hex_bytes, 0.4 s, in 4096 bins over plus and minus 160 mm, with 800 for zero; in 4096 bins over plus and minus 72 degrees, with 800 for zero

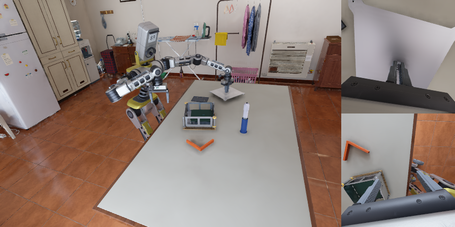R -128 600 1162, 0 100 0, -99 0 14, 97. L 449 823 1680, -1 100 0, 90 0 45, 8. Base. Camera 873, -5 52 85, 100 9 0

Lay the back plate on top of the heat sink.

8008008008008008001D57FB7F1794800800800FF1800800800
